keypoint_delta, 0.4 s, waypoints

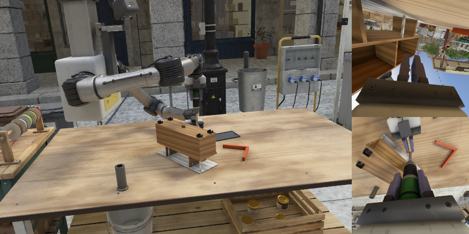R 76 349 1389, 0 100 0, 99 0 11, 33. L 74 537 1401, 12 18 -98, 99 0 13, 9. Base. Camera 629, -2 30 95, 100 6 0

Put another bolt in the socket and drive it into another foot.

R500487500533500504468500497 L500497511504501500495501499 B500500500
